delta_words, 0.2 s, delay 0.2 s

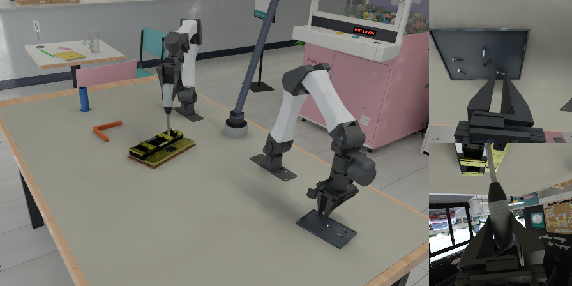R -160 514 1382, -13 53 -84, 99 0 -15, 37. L 343 700 925, -1 100 1, -54 -1 84, 16. Camera 723, 1 45 89, 100 -3 0

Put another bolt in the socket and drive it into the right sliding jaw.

R down 2 away 6 tipnear 2 cw 1 close 10 L right 3 up 13 near 4 tipnear 2 cw 23 tipright 1 close 3
